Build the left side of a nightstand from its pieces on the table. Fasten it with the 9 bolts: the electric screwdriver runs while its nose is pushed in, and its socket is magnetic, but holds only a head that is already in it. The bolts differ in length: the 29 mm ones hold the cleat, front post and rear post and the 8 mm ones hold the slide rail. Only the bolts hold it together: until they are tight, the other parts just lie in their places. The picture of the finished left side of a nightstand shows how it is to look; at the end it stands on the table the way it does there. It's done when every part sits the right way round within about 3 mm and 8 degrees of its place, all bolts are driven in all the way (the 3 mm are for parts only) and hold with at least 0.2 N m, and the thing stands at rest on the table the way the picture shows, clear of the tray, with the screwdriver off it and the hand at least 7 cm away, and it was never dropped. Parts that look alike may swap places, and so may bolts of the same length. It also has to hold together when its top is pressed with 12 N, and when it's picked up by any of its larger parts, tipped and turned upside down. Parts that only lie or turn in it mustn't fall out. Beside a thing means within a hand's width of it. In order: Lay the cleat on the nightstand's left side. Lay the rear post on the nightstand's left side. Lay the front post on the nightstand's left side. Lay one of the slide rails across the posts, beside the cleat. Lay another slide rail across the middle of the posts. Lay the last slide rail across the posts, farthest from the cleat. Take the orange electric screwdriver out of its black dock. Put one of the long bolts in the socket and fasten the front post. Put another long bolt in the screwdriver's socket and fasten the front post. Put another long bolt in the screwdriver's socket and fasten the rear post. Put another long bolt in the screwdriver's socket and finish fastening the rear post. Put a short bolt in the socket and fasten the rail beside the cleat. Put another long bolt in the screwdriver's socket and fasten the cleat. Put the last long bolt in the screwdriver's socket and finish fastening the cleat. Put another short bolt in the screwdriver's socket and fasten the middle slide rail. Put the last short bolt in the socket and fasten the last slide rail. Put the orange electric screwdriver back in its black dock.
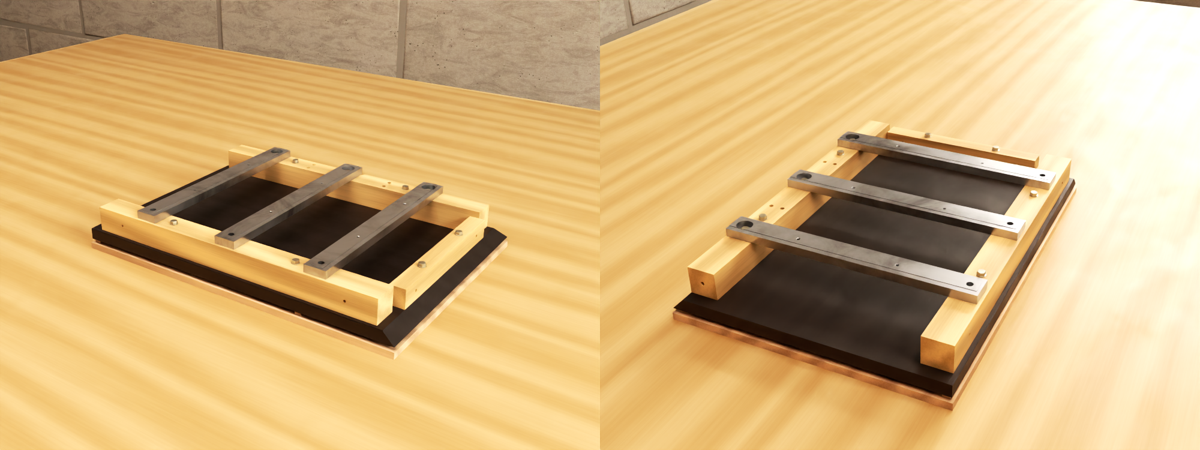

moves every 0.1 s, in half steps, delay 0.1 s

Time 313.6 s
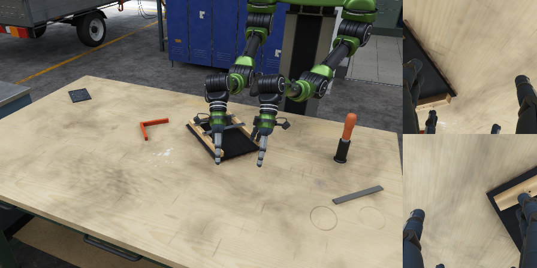C533 R512673493500600491503509600126t500425646i512574647m488575647e542643593 L548672491484599504496503400126t500575646i512426646m488426647e614642567

B502512519
B504524537
R511498497501500501500 B506532548
B506534550
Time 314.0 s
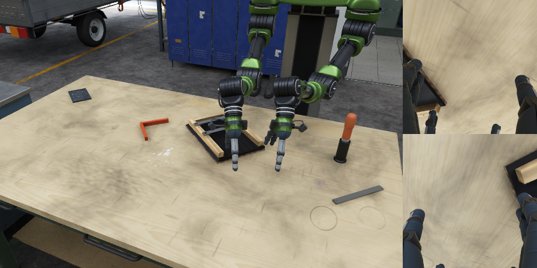C533 R536673478502600491494509599126t500425646i512574647m488575647e557642580 L572672479484599502506503400126t500575646i512426646m488426647e632642561

B505528542
B503516525
B502508513
B504511520
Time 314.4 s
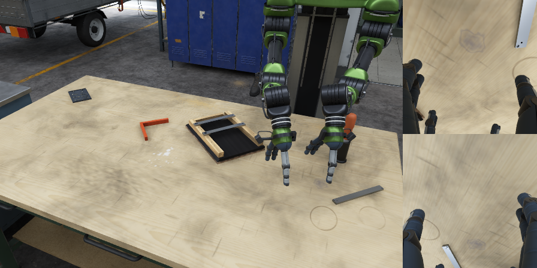C533 R562673465502600492485508599126t500425646i512574647m488575647e573643569 L597672470483599501514503401126t500575646i512426646m488426647e648642556

B508521536
B511530548
B512532550
B510527542
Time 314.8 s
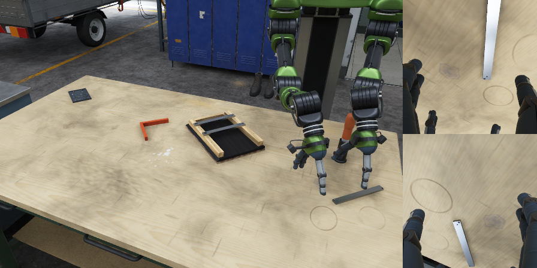C533 R598673449503600492473508596126t500425646i512574647m488575647e595642554 L632673458484599499527504404126t500575646i512426646m488426647e672642551

B506516525
hold
hold
hold
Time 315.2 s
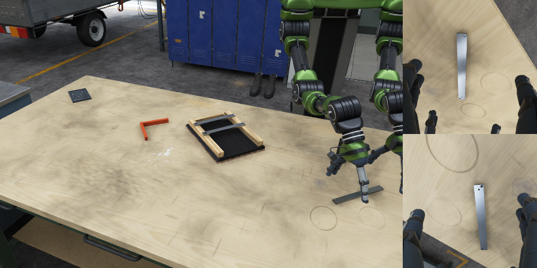C533 R609673445503600492469509595126t500425646i512574647m488575647e603643550 L643672456484599498531503405126t500575646i512426646m488426647e680642550

hold
hold
hold
hold
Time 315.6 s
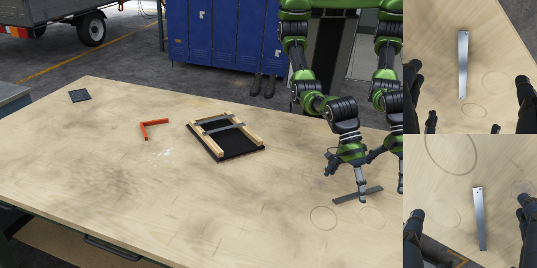C533 R610673445503600492468508595126t500425646i512574647m488575647e603642550 L644672456484599498531503405126t500575646i512426646m488426647e680642550

hold
hold
hold
hold
L503498503
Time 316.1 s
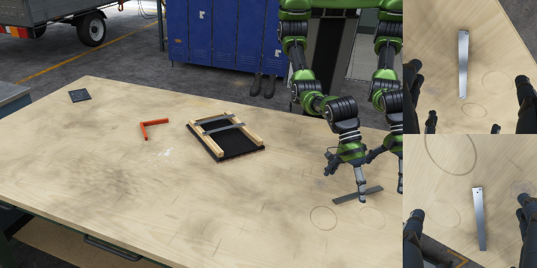C533 R609673445503600492469508595126t500425646i512574647m488575647e603642550 L644672456484599498531503405126t500575646i512426646m488426647e680642550

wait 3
R500498503 L500498503
R499498504
R496498504 L497498503
R496498504 L499498501500502503500
R497498503499502501500 L499498501
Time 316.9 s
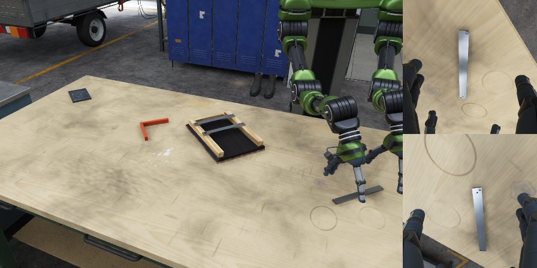C533 R609673445503600492469508595126t500425646i512574647m488575647e603643550 L643672456484599498531503405126t500575646i512426646m488426647e680642550

hold
L500498503500500500500
R500498503500500500500
hold
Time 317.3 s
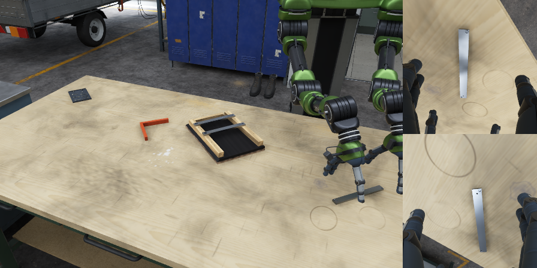C533 R609673445503600492469509595126t500425646i512574647m488575647e603643550 L643672456483599498530504405126t500575646i512426646m488426647e680642550

hold
L503498503
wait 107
R501500504t500502501i500498501m500498501 Lt500498501i500502501m500502501
R501502504t500510503i500493502m500492502 L500500503t500493502i500506502m500505502
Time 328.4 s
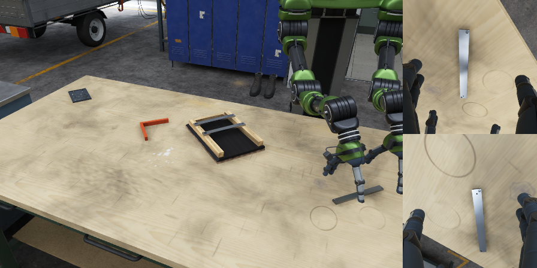C533 R608673445503600492469509595126t500425646i512574647m488574647e603643550 L643672456483599498530504405126t500575646i512426646m488426647e680642550

R501508504t500516505i500488504m500487504 L497502503t500486504i500511503m500510503
R503514506500498500500t500524505i500482504m500481504 L493506504t500478505i500517504m500517504
R504522507t500516503i500488503m500488503 L492508506500498500500m500514503
R503528508t500515502i500488502m500488502 L490510504t500482502i500514502m500514502
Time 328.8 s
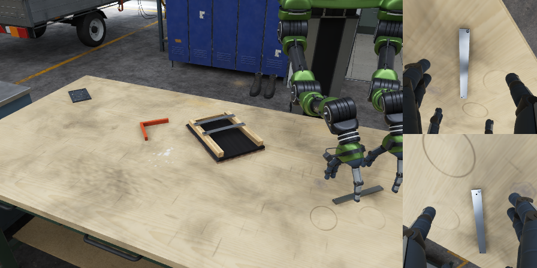C533 R609675446503600492469509595094t500447651i512558651m488557651e603644551 L642673456483599498531504405097t500555651i512441650m488441651e679642550

R503530508500498500500t500505500i500495500m500496500 L489512506t500493499i500506500m500506500
R503530508t500508499i500493500m500493500 L489512506500498500500t500491499i500508500m500508500
R503530508500496500500t500500499i500499499m500499499 L489514506t500498498i500503499m500503499
R503532508t500506498i500495499m500495499 L489514506500498500500t500492498i500508499m500507499
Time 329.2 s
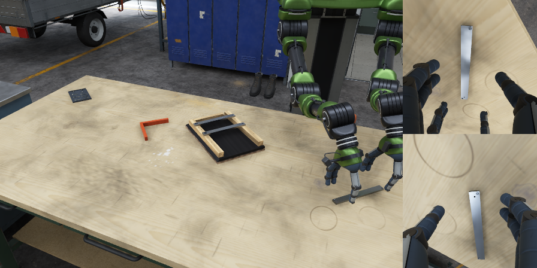C533 R609680447503600492468509594079t500455651i512551651m488551652e603647552 L640675456483599498532504405077t500545650i512450651m488450651e678642551

R504532507t500500498i500499498m500499498 L487514507t500497498i500504498m500503498
R504530507500498500500t500507498i500494499m500494499 L486512506499498501500t500491497i500508498m500508498
R504530507t500503497i500496498m500496498 L487512504t500493496i500507497m500508497
R501530507499498501500t500510497i500491498m500491498 L489512506500498500500t500481493i500519495m500519495
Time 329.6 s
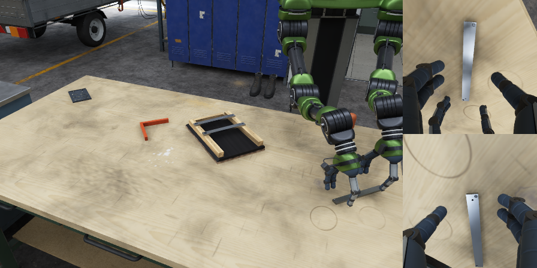C533 R609686447504600492466508594069t500460649i512546650m488546650e603649553 L638678457483599498533504406061t500536647i512459648m488458649e677643551

R501530507t500508496i500491497m500491497 L490512504500498500500t500482494i500520496m500520495
R503528506t500517494i500483496m500483496 L492510506500498500500t500479493i500522495m500522495
R501526504t500517494i500483496m500483496 L493506504t500489498i500513498m500513498
R501526504t500513496 Lt500511504i500494502m500495502
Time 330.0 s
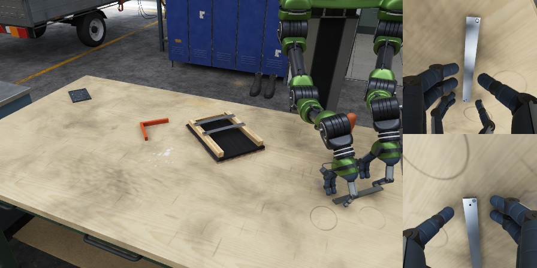C533 R609690448503600492466509593038t500475643i512530646m488530646e603652555 L636680457483599498534504406016t500515640i512481643m488481643e676642552

R500524503t500506497i500493497m500493497 L500502503m500490503
R501524501t500501498m500496498 Li500490503
Rt500500498i500499498m500498498
R503520500t500499497i500499498m500498498
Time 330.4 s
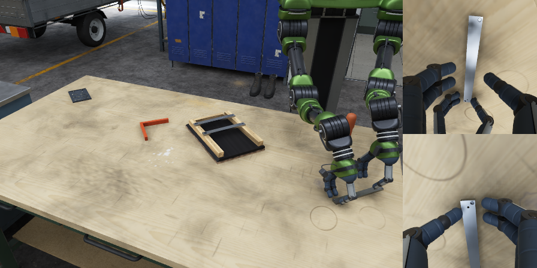C533 R609691448503600492466508594026t500481640i512524642m488525642e603651555 L636680458483599498534503406041t500530645i512472647m488472646e676642552

Rt500495490i500500489m500499489
Rt500495491i500500488m500499488
Rt500497493i500501489m500500489
Ri500500491m500499493
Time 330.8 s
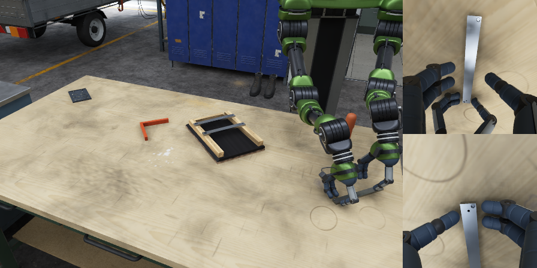C533 R609694448503600493466508594029t500477630i512523630m488523630e603652555 L636680457483599498534504406041t500530645i512471647m488471646e676643552

Ri500499499m500499500
Ri500498502m500499502
Ri500499504
Rt500505500m500497502
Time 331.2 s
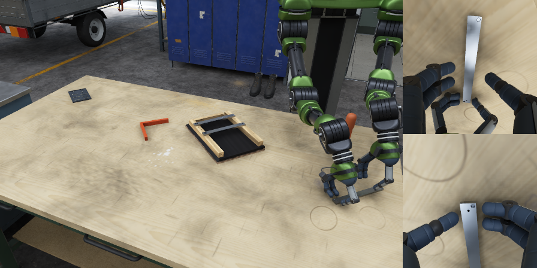C533 R609694448503600492466509594028t500477630i512522629m488522630e603653555 L636680457483599498534504406041t500530645i512471647m488471646e676643552

Ri500496501m500496501
R500498503t500505500m500496501
Rt500505500i500496501m500495500
Rt500505500i500495500m500495500
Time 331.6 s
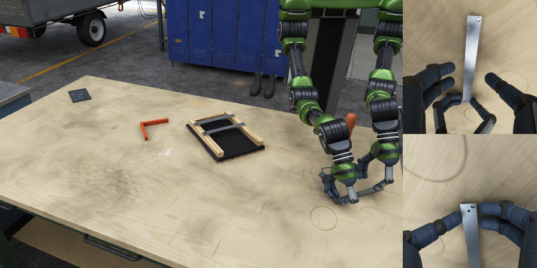C533 R609694448503600492466509594019t500483630i512519630m488518631e603653555 L636680457483599498534504406041t500530645i512471647m488471646e676643552

Rt500505500i500495500m500495500
Rt500499500i500495500m500495500
Ri500495500m500499500
Rt500503499i500499500m500498499
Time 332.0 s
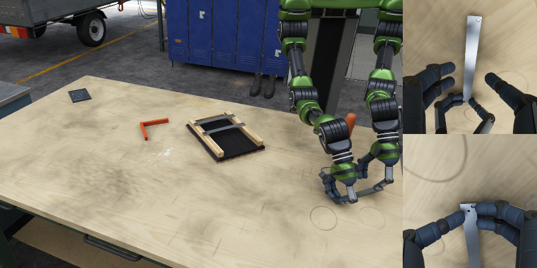C533 R609694448503600492466509593013t500484630i512514631m488514631e603653555 L636680457483599498534504406041t500530645i512471647m488471646e676643552

R501498501t500506497i500499498m500498498
Ri500500499
R501498501i500498499m500497499
R503496503m500497499
Rt500504498
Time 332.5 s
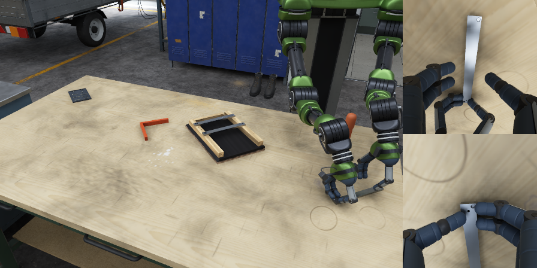C533 R609694448503600492466509594011t500487629i512514630m488514631e603653555 L636680457483599498534504406041t500530645i512471647m488471646e676643552

Rt500505498i500497499m500496498
R503494503
Rt500506497i500496498m500495498
R501492501
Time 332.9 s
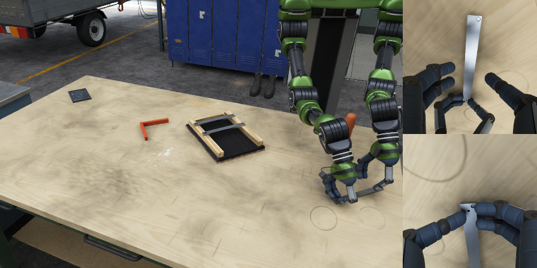C533 R609694448503600492466509594010t500487629i512514630m488514631e603653555 L636680457483599498534504406041t500530645i512471647m488471646e676643552

R501492501t500507496i500495498m500494497
R501492501500500503500
R500492503t500508495i500494497m500493496
R500488503499500504500t500509495
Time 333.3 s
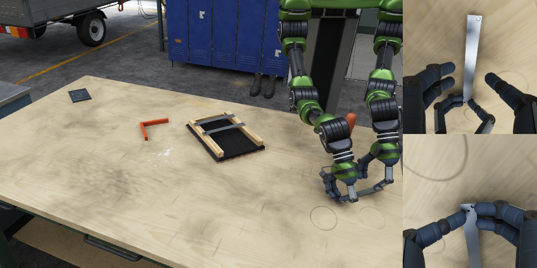C533 R610693448502600492465508593010t500487629i512514630m488514631e603652555 L636680457483599498534504406041t500530645i512471647m488471646e676643552

R500486503
R503482503497500506500
R503480503497500506500
R504478504499500507500
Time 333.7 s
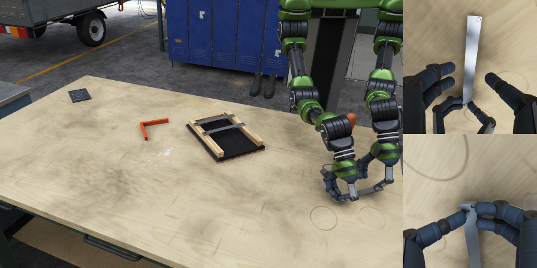C533 R609691448500600491465508593010t500487629i512514630m488514631e604653555 L636680457483599498534504406041t500530645i512471647m488471646e676643552

R504478504499500507500
R504478504497500508500
R504478504
R503480503497500506500
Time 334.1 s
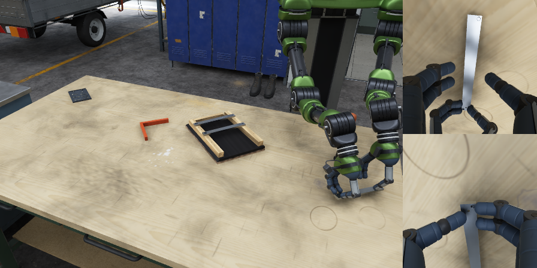C533 R610688448496599490465508593010t500487629i512514630m488514631e605653555 L636680457483599498534504406041t500530645i512471647m488471646e676643552

R503484503497500506500
R503488503
R503490503
hold
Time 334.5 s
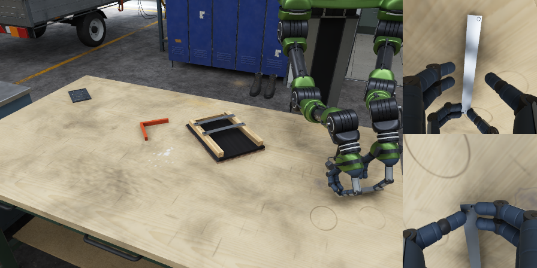C533 R610686448493599489465508593010t500487629i512514630m488514631e606653556 L636680457483599498534504406041t500530645i512471647m488471646e676643552

hold
hold
hold
Rt500509494
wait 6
Ri500494498
L500498503t500499500i500501500
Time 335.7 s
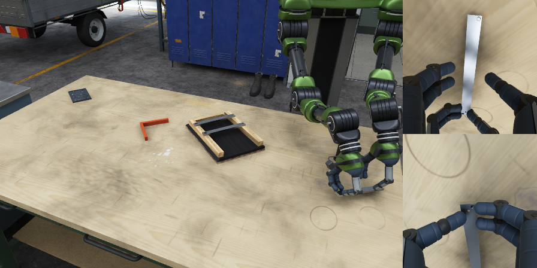C533 R610686448493599488465508593010t500487629i512514630m488514631e606653555 L636680457483599498534504406041t500530645i512471647m488471646e676643552

L500502503499498499500t500496499i500504499m500503499
L499508504t500492498i500507498m500506499
L496518504496498499500t500485496i500512497m500512498
L496526504496498499500t500483495i500513497m500513497
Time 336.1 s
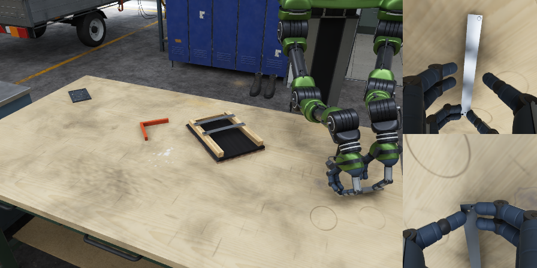C533 R610686448493599488465508593010t500487629i512514630m488514631e606653556 L636681457484599497535503406028t500523643i512478645m488476645e676643552

L494530503496498499500t500505502i500496502m500497501
L496530501496500499500m500493502
L496528501
L497524503499500499500
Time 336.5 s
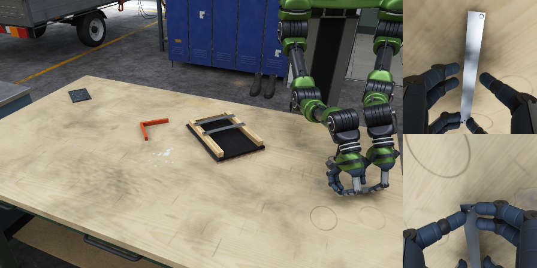C533 R610686448493599488465508593010t500487629i512514630m488514631e606653556 L635686457484599495535500406033t500526645i512475647m488475646e676645554

L499516501
L500510503
hold
hold
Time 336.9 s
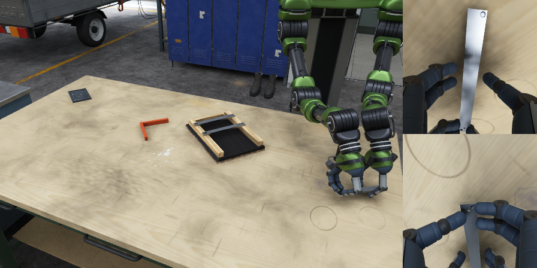C533 R610686448493599488465508593010t500487629i512514630m488514631e606653556 L634689457485599495535500406036t500527645i512474647m488474646e675645554

hold
hold
hold
L501498501
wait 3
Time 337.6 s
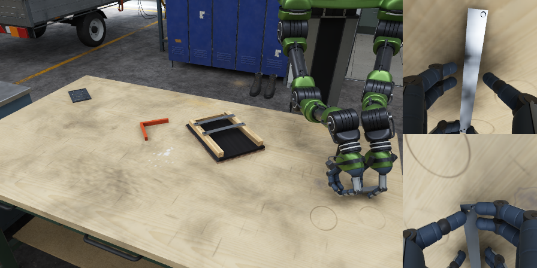C533 R610686448493599488465508593010t500487629i512514630m488514631e606653556 L634689457485599495535500406035t500527645i512474647m488475646e675645554

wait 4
Lt500496500i500504500m500504500
Lt500497499i500503499m500502499
Lt500493498i500506498m500505499
Lt500494498i500506498m500505499
Lt500495499
Li500503500
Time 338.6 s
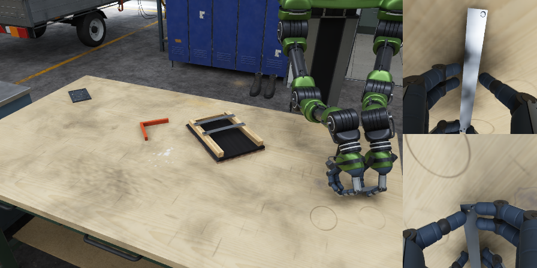C533 R610686448493599488465508593010t500487629i512514630m488514631e606653556 L634689457485599495535500406021t500519644i512481645m488480645e675645554

Ri500495498
Lt500498500i500502500m500502500
Lt500499500i500501500m500501500
Lt500498500i500502500m500502500
Lt500498500m500502500
Lt500497500i500502500
Li500503500m500502500
Lm500503500
Lt500497499
Lt500496499i500503499
Li500504499m500503499
hold
Lt500496499
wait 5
Rt500513491i500492497m500490495 Lt500491497i500507498m500507498
Rt500515489i500490496m500488494 Lt500483493i500513495m500513495
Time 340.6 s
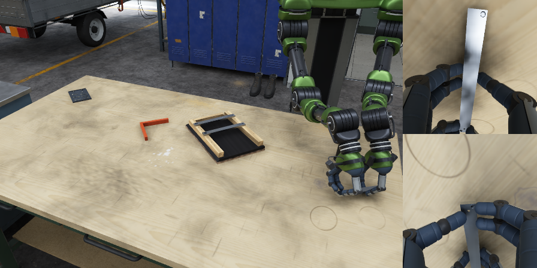C533 R610686448493599488465508593010t500487629i512514630m488514631e606653556 L634689457485599495535500406016t500517644i512484646m488484646e675645554

Rt500508495i500495498m500493497 Lt500480491i500516494m500516494
Rt500501500i500499500m500499500
Rt500498501i500501500m500501500 L501498504t500481491i500517493m500516494
Rt500497500i500503499m500503499
